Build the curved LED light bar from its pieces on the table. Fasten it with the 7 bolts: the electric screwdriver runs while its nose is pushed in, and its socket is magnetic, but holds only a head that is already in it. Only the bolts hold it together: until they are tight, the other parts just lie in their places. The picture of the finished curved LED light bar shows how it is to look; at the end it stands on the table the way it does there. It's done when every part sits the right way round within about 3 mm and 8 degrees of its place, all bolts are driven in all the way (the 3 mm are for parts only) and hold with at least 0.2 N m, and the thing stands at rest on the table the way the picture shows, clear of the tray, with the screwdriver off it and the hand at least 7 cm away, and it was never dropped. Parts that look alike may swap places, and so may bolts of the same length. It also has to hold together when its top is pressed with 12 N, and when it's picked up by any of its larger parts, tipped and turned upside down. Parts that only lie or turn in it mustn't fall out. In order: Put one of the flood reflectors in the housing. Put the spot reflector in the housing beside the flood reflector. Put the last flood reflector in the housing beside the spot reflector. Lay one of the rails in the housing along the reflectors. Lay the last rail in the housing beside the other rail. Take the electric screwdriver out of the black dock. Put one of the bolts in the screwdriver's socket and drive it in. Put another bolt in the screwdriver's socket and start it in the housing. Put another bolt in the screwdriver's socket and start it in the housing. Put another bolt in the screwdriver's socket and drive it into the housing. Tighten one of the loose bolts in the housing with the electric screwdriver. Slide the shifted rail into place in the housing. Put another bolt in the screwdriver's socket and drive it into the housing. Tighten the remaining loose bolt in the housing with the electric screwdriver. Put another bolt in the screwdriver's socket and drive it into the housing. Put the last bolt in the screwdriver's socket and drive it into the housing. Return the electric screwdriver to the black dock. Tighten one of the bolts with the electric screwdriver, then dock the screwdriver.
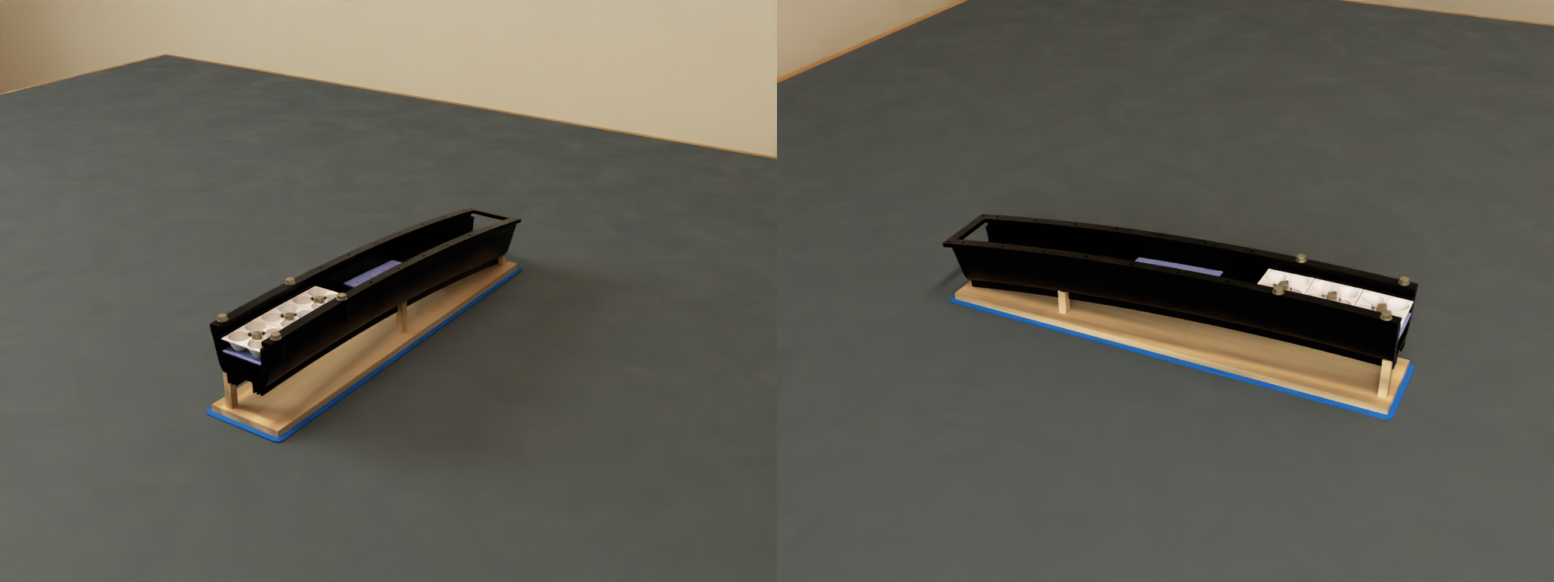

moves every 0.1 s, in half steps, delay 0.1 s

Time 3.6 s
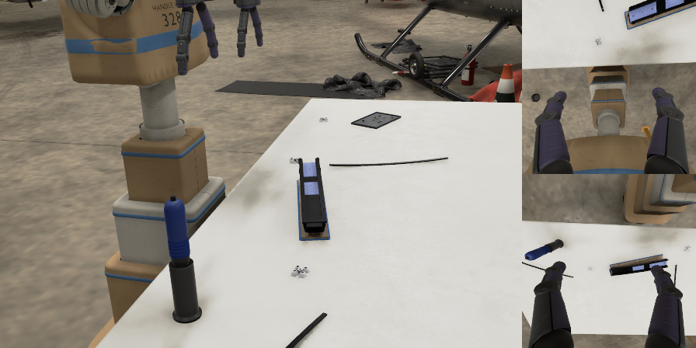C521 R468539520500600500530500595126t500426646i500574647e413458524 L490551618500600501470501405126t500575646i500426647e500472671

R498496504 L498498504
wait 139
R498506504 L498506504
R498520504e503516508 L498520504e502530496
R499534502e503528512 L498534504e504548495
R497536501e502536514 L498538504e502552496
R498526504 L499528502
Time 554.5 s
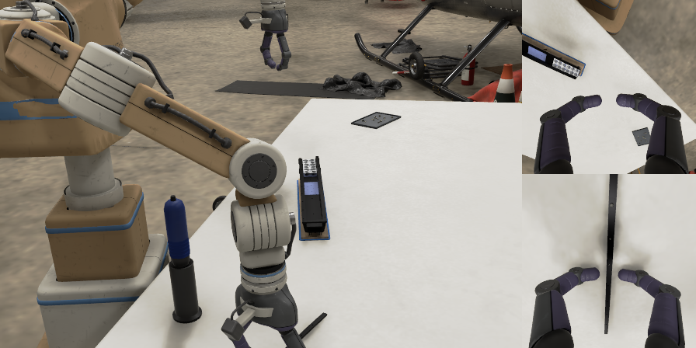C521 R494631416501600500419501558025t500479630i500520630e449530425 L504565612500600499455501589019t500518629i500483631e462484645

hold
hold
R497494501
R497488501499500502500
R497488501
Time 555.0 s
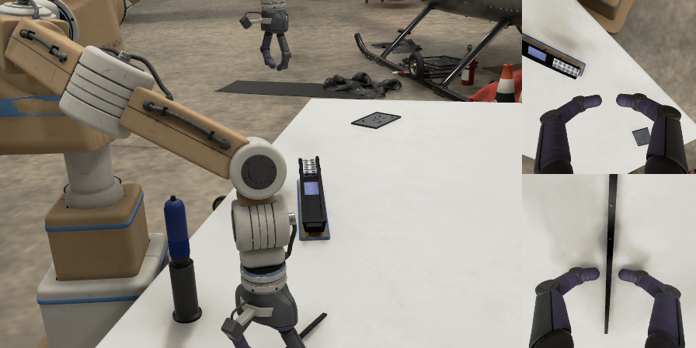C521 R493631415500600500419500558025t500479630i500521631e449530425 L504565612500600499455501589019t500518629i500483631e462483645

R497490503
R497494503
hold
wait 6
R498494504
hold
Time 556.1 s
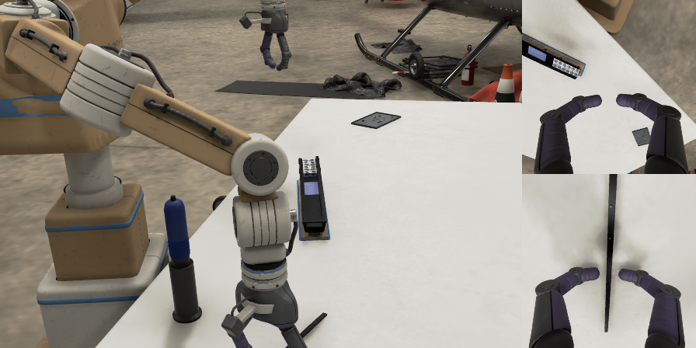C521 R493630416500600500419500558026t500479630i500521631e449530425 L504565612500600499455501589019t500518629i500483631e462483645

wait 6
Rt500502500i500497500
Rt500502499i500496498
Rt500502499i500496498
Rt500502499i500497499
hold
hold
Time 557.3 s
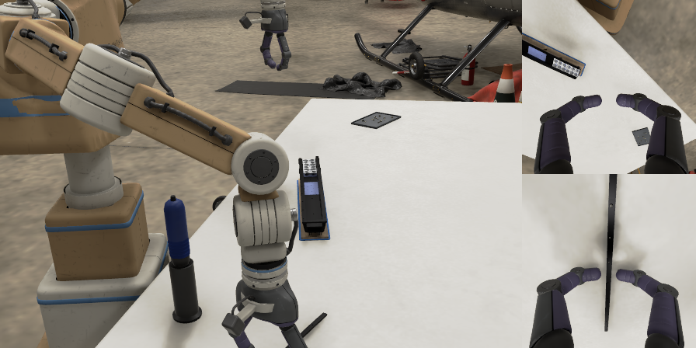C521 R494630416500600500419500558018t500482629i500517630e449529425 L504565612500600499455501589019t500518629i500483631e462483645

Rt500502500i500498500
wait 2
Rt500502500i500498500
Rt500502501i500499501
Rt500501500i500498500
Rt500501499i500497499
Rt500501499i500497499
hold
Rt500501500i500498500
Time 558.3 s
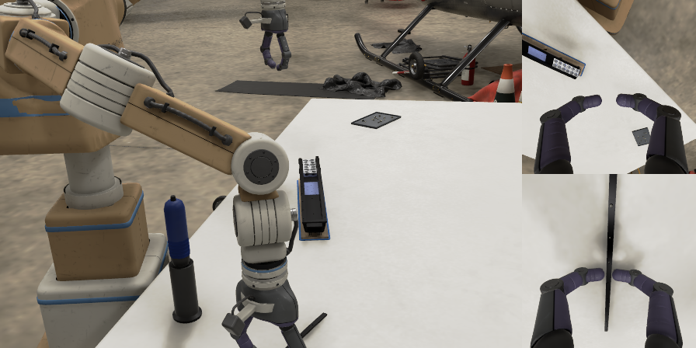C521 R494630416500600500419500558009t500486629i500511629e449529425 L504565612500600499455501589019t500518629i500483631e462483645

Rt500502500
hold
Ri500499500
Rt500501500i500498500
Rt500501500
Rt500502500
Ri500499500
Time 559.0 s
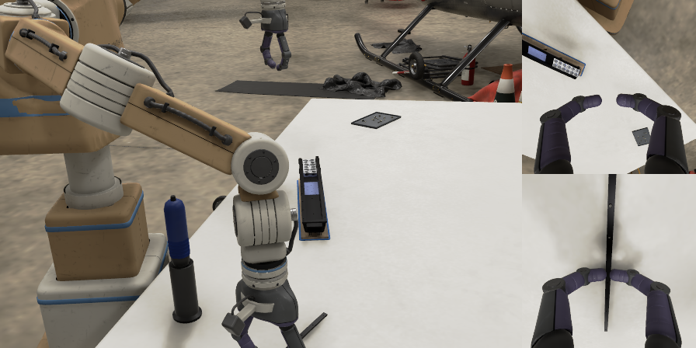C521 R494630416500600500419500558003t500489629i500508629e449529425 L504565612500600499455501589019t500518629i500483631e462483645

Ri500498500
Rt500501500
hold
R497498501t500502500
Ri500497499
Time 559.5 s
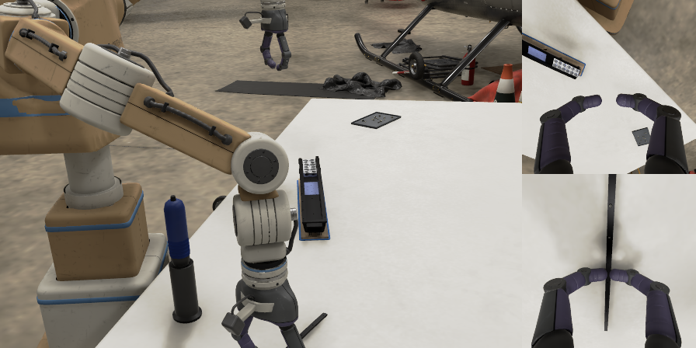C521 R494630416500600500419500558002t500490629i500508630e449529425 L504565612500600499455501589019t500518629i500483631e462483645

hold
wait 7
R497496501
R497492501
R497486503
R497480503i500496498
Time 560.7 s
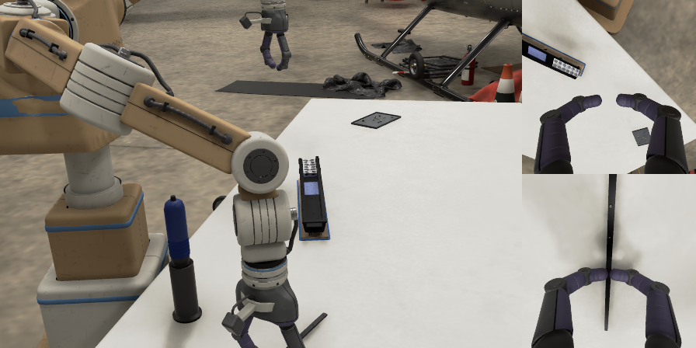C521 R494629416500600500419500558002t500490630i500508630e449529425 L504565612500600499455501589019t500518629i500483631e462483645

R497474503t500502499
R498470505
R498468504
R497472501
R497482501
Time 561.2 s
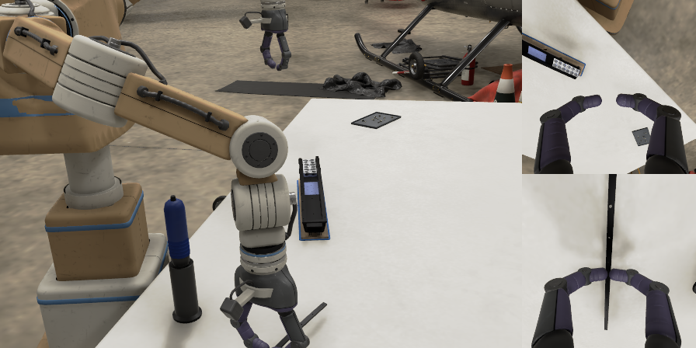C521 R494624416500600500419500558002t500490630i500508630e447526423 L504565612500600499455501589019t500518629i500483631e462483645

hold
hold
hold
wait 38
Ri500497499
hold
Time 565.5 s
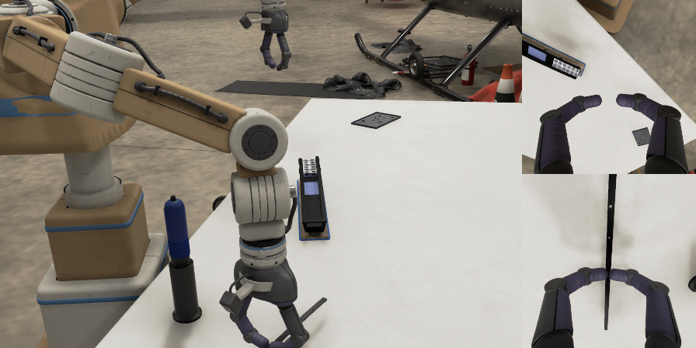C521 R494622416500600500419500558002t500490630i500508630e447525423 L504565612500600499455501589019t500518629i500483631e462483645

hold
hold
Ri500497498
hold
hold
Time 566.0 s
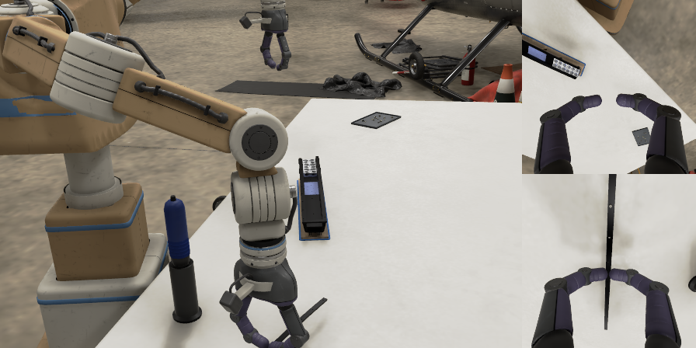C521 R494622416500600500419500558002t500490630i500508630e447525423 L504565612500600499455501589019t500518629i500483631e462483645

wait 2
R497490503
R497478503
R499458502
R499436502
R499422502
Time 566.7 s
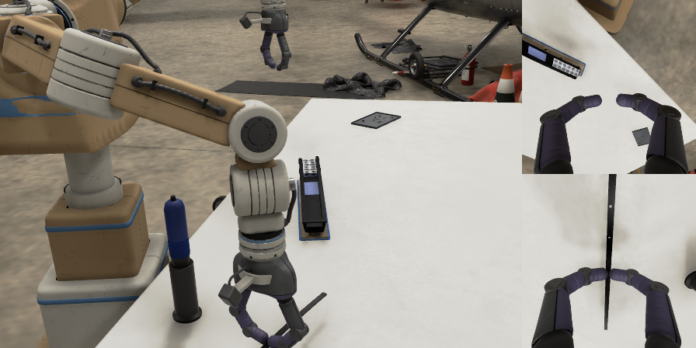C521 R494618416500600500419500558002t500490630i500508630e446523422 L504565612500600499455501589019t500518629i500483631e462483645

R497416503
R497414503e497454501
R495412502e498444504
R497410503
R498412504e505446513
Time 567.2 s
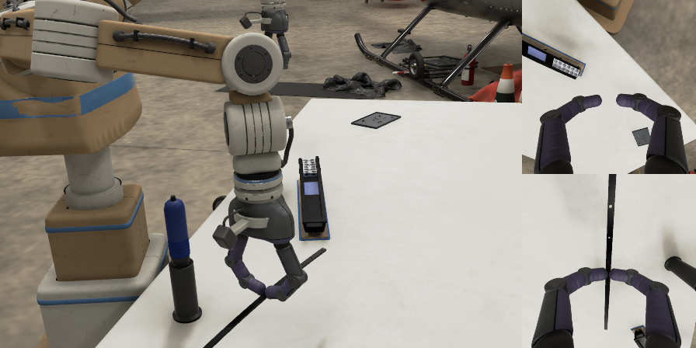C521 R494597416501600500419501558002t500490630i500508630e443512420 L504565612500600499455501589019t500518629i500483631e462484645

R498416504
R498416504
R499418513
R498422523
R497438531500512500500
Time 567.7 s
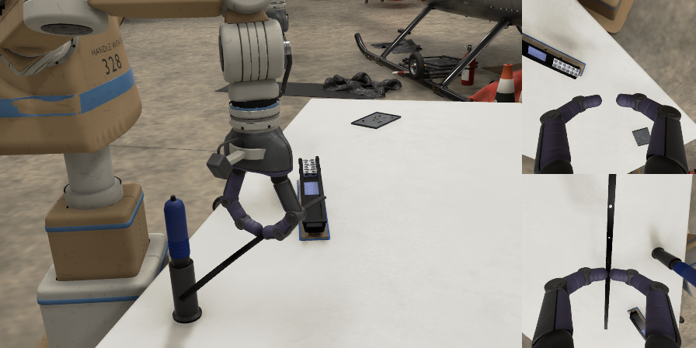C521 R494576417500600500419500558002t500490630i500508630e442498423 L504565612500600499455501589019t500518629i500483631e462483645

R496456533500532500500
R497476536500544500500
R502484540499546502500
R503488547500546500500
R500494553500546500500
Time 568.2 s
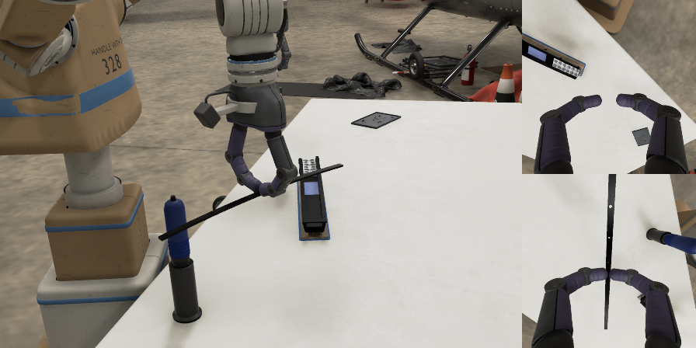C521 R494566425500600500437501577002t500490630i500508630e441490427 L504565612500600499455501589019t500518629i500483631e462483645

R499496555500546500500
R499498555502548501500e512486517
R500498553503548499500
R498498552501548498500
R498496552500548500500e516490518
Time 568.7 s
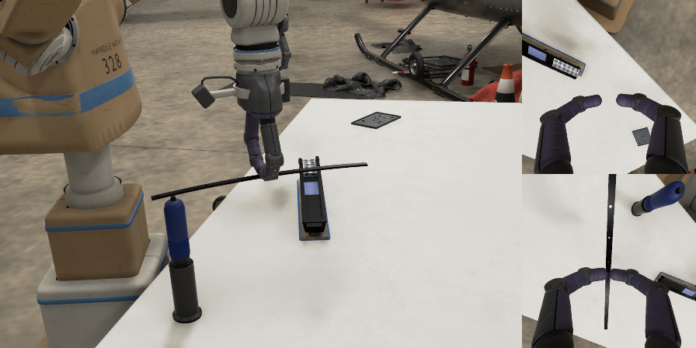C521 R496566439500600499478501598002t500490630i500508630e444488429 L504565612500600499455501589019t500518629i500483631e462483645

R500494553502548501500e515482524
R502494554502546501500
R500496553500546500500
R499496555501548498500
R500496553501548498500e519494522
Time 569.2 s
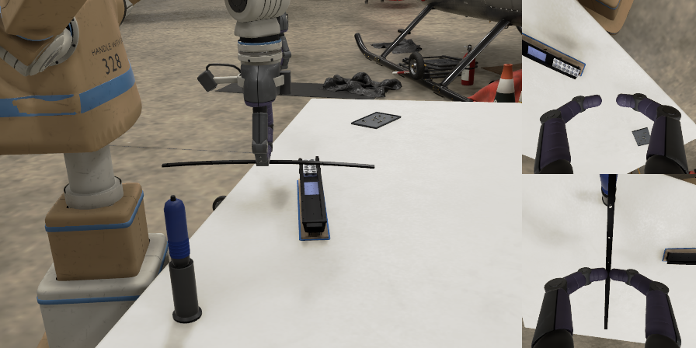C521 R496565451499600499516501599002t500490630i500508630e447485433 L504565612500600499455501589019t500518629i500483631e462483645

R500496553500548500500e518486528
R500496553500546500500
R500496553503546499500
R503498552503546499500
R502496554502546501500e523496532
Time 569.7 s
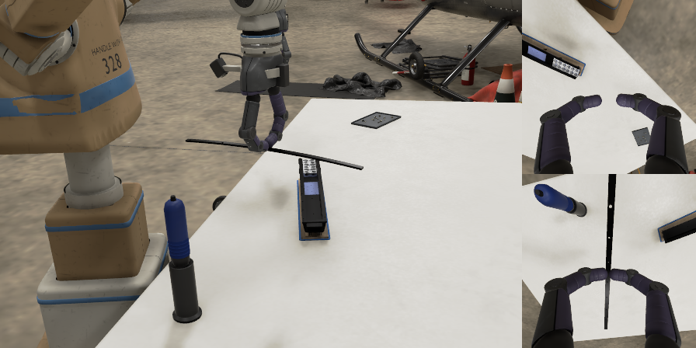C521 R497565465499600499555501584002t500490630i500508630e451484439 L504565612500600499455501589019t500518629i500483631e462483645

R501496555500548500500e519486540
R499496555500548500500
R500498553501548498500
R501498551501546498500e523500532
R503498552500546500500
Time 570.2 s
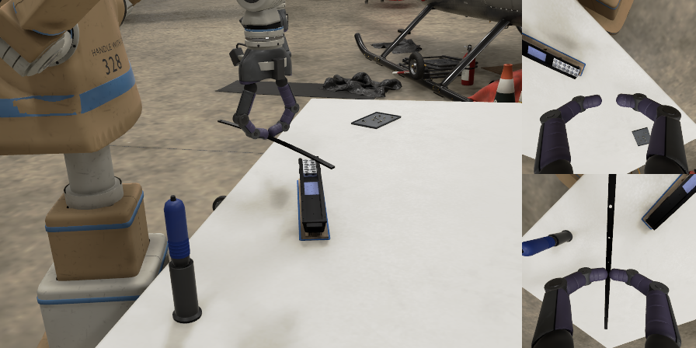C521 R499565479499600500587501550002t500490630i500508630e457482448 L504565612500600499455501589019t500518629i500483631e462483645

R503498552502546501500
R500498553503548499500
R499498550501546498500
R500498548500544500500e518500539
R501498538500536500500
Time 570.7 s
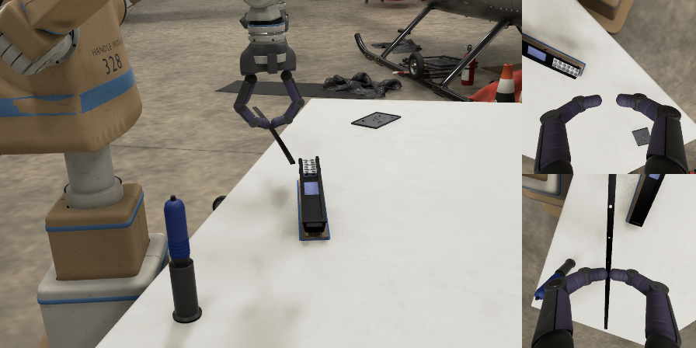C521 R499565491499600500599501515002t500490630i500508630e461483455 L504565612500600499455501589019t500518629i500483631e462483645

R499498526501524498500e504492524
R498498514501514498500
hold
hold
hold
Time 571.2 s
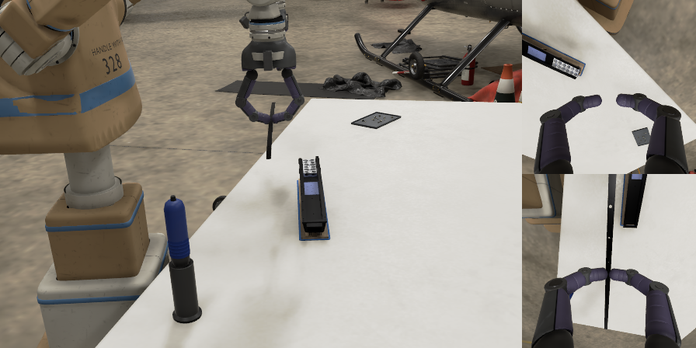C521 R500565497499600500600501495002t500490630i500508630e462481460 L504565612500600499455501589019t500518629i500483631e462483645

hold
hold
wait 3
B500504500
B502514500
B503529500
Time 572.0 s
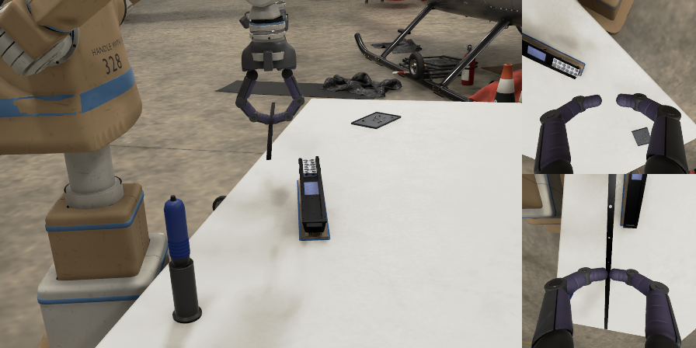C521 R500566498499600500600501495002t500490630i500508630e462481460 L504565613500600500455500589019t500518629i500483631e462483645

B504542500
B506552500
B507559499
B507563499
B506562500
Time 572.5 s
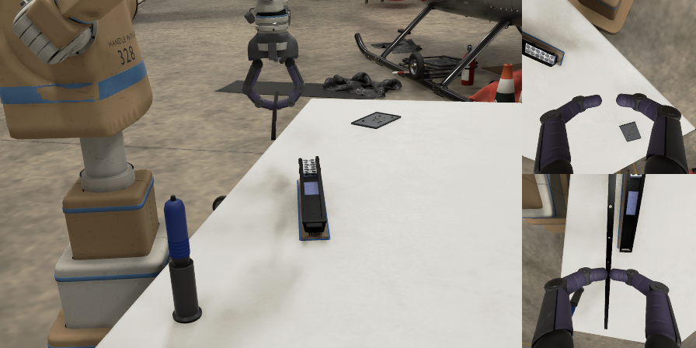C521 R503566526499600500600501495002t500490630i500508630e465481489 L508565641500600499455501589019t500518629i500483631e465483674

B506557500
B505549500
B504537500
B502523500
hold
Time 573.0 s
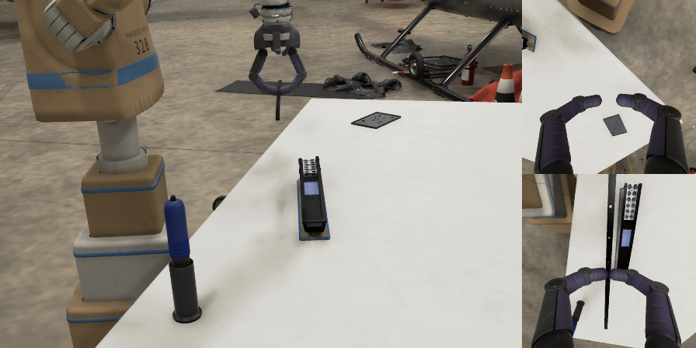C521 R505565548499600500600501495002t500490630i500508630e467481509 L510566663500600499455501589019t500518629i500483631e467483694

hold
R495498496
hold
hold
hold
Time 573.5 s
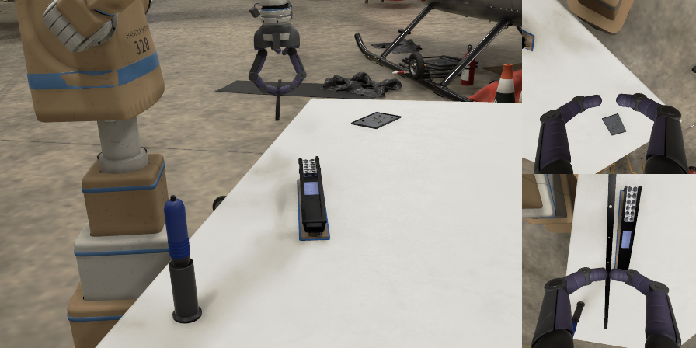C521 R505565549499600500600501495002t500490630i500508630e467481511 L510565664500600499455501589019t500518629i500483631e467483697

hold
hold
hold
hold
hold
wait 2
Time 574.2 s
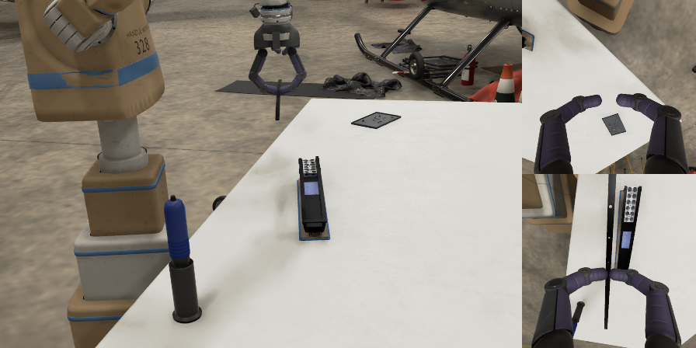C521 R505565548499600500600501495002t500490630i500508630e467481511 L510565663500600499455501589019t500518629i500483631e467483696

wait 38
R498502499
R500510500
R502526501
R502544501503500499500
R503556499
R504564500504500500500
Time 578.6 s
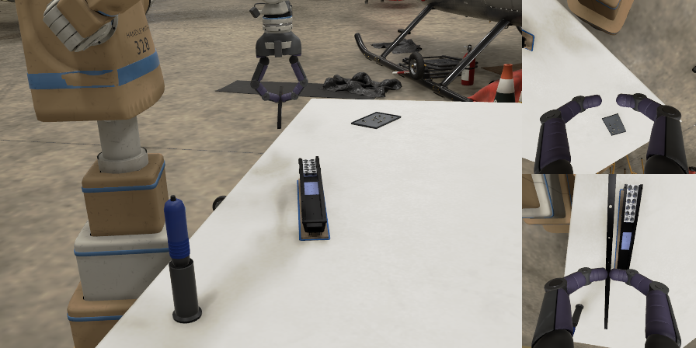C521 R506571549499600501600501495002t500490630i500508630e469485511 L510565664500600499455501589019t500518629i500483631e467483696

R504568502
R504570502505498498500
R505568502e521556497
R507568503503500497500
R509570504503500499500e519568502
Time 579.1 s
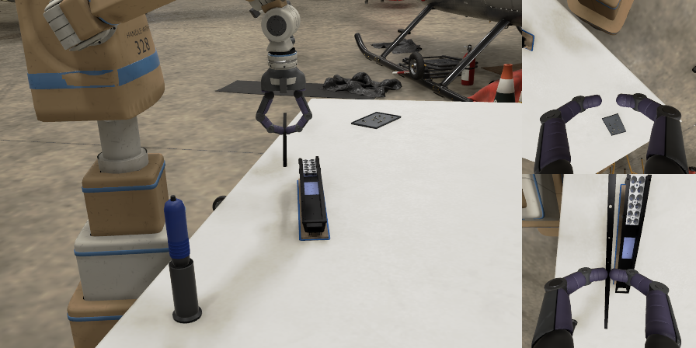C521 R507589549499600504600501496002t500490630i500508630e474497509 L510565663500600499455501589019t500518629i500483631e467483697

R508572501503500499500
R506570501503500499500
R504562502
R500552500
R497536501
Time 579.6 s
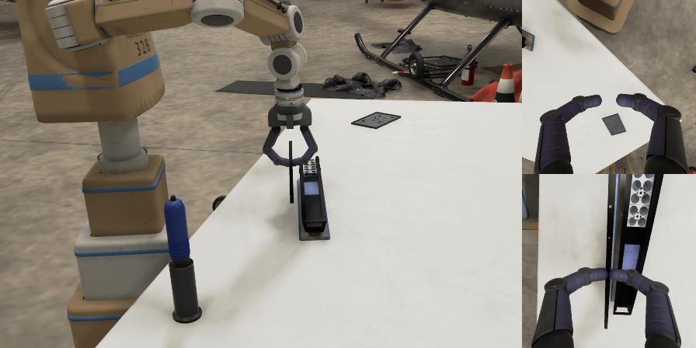C521 R510609550499600506600501495002t500490630i500508630e478514510 L510565663500600499455501589019t500518629i500483631e467484696

R497518501
hold
hold
hold
hold
hold
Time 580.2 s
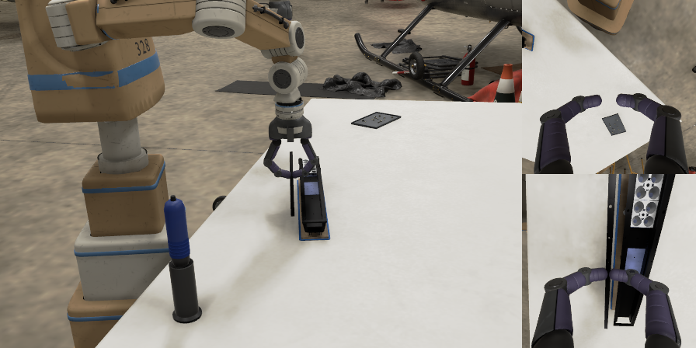C521 R510613550499600506600501495002t500490630i500508630e478515511 L510565663500600499455501589019t500518629i500483631e467484696

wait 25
R498498499
R507498499
R515500500
R522500501498500499500
R520500500
R515504500
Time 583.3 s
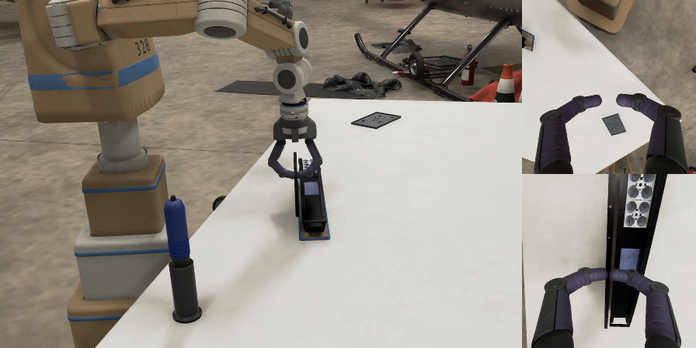C521 R513614550499600505600501496002t500490630i500508630e479516513 L510565663500600499455501589019t500518629i500483631e467484696

R509512500e504522515
R502510501
hold
R496500498498500499500
R498496499
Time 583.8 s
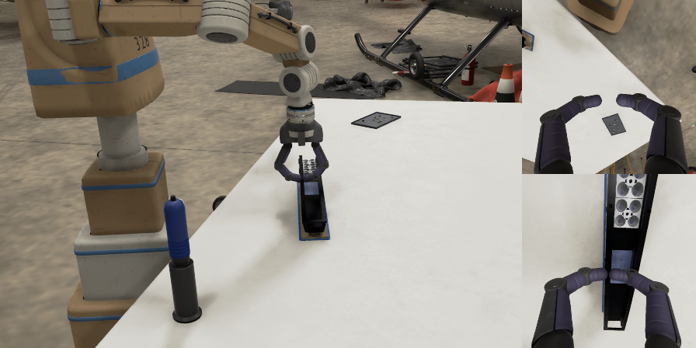C521 R516616550499600505600501496002t500490630i500508630e480519515 L510566663500600499455501589019t500518629i500483631e468482697

hold
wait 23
R498498499
R496500498
R497502497
R497500497
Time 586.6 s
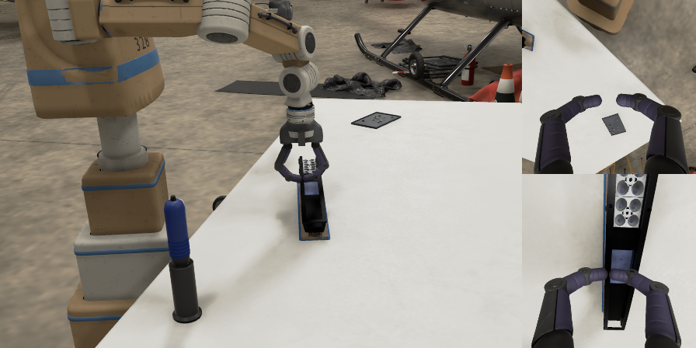C521 R516616550500600504600500495002t500490630i500508630e480519515 L510565663500600499455501589019t500518629i500483631e468482697

hold
R496498498
hold
hold
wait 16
R496498500
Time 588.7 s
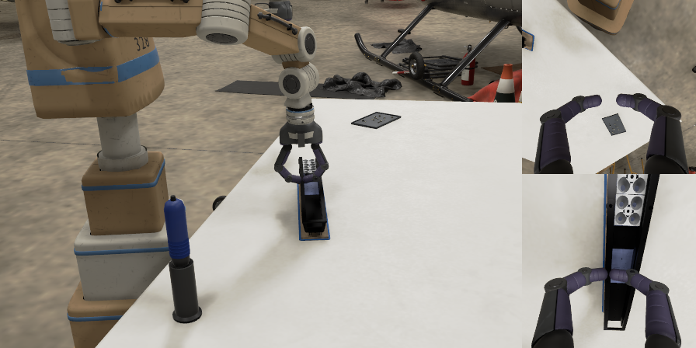C521 R516616549500600504600500495002t500490630i500508630e480519515 L510565664500600499455501589019t500518629i500483631e468482697

hold
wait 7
Rt500501499i500499499
Rt500499500i500501500
Rt500498500i500502500
hold
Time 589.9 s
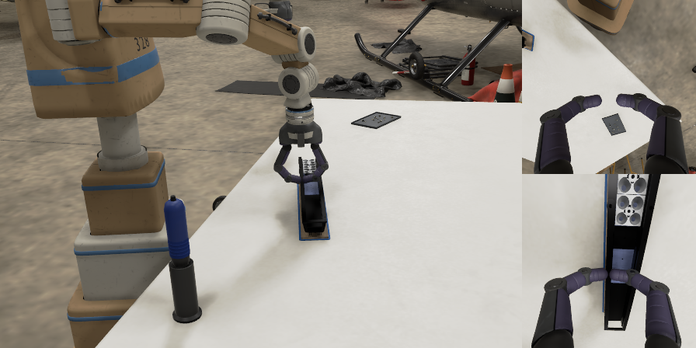C521 R515617549500600504600500495003t500490630i500509630e480519515 L510565663500600499455501589019t500518629i500483631e468482697

Ri500502500
Ri500502500
Rt500498500i500503500
Rt500499500i500502500
Rt500497500i500504500
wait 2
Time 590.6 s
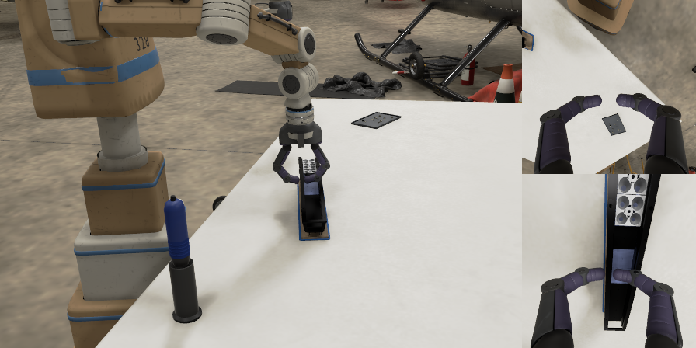C521 R515617549500600504600500495012t500486630i500514630e480519515 L510565663500600499455501589019t500518629i500483631e468482697

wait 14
R498494499
R498488499t500499500
R497478501500498500500
R496468500500494500500
R496472500500470500500
